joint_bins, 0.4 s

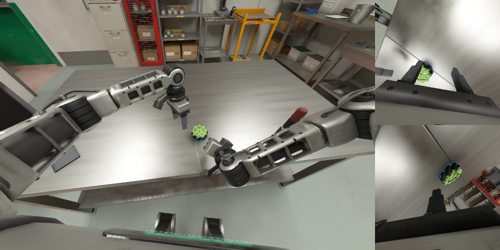R joints 81 25 -131 124 3 -82 -28, 409 -81 65, 79 11 -60, 18 90 40, 0. L joints 66 20 -71 77 72 -95 0, 484 74 98, -10 -7 -99, 79 60 -12, 72. Torso joints 407. Base. Head 5 50. Camera 117 7 516, 64 6 -77, 9 -100 0

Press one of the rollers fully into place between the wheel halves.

128 128 128 128 128 128 128 0 137 99 113 97 130 125 14 184 128 128 128 128 128 128
